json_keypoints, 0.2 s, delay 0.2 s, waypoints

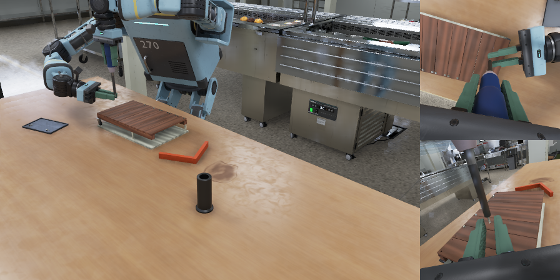R 479 6 119, -25 96 -15, 97 25 -1, 14. L 477 15 253, 0 1 -100, -22 -98 -1, 34. Base. Camera 1590 935 619, -81 -38 -44, -42 91 0
{"right": {"points": [508.3, -108.9, 136.3, 462.1, 1.8, 118.9, 495.3, 10.4, 118.7]}, "left": {"points": [476.6, 13.7, 373.4, 470.7, -11.6, 253.2, 482.4, 41.1, 253.7]}, "base": [0.0, 0.0, 0.000]}

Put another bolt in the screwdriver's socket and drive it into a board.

{"right": {"points": [510.9, -116.5, 139.5, 465.5, -5.7, 121.6, 496.9, 2.4, 121.6]}, "left": {"points": [474.6, 15.4, 380.4, 469.3, -2.9, 260.2, 478.1, 36.3, 260.6]}, "base": [-0.1, -0.2, 0.000]}
